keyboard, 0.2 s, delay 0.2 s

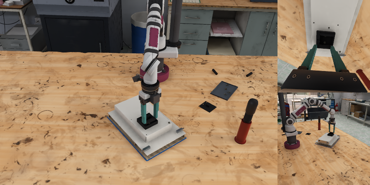R 48 707 781, 2 100 -4, 82 1 57, 48. Camera 815, 0 60 80, 100 0 0

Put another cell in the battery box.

> f2 w1 x10
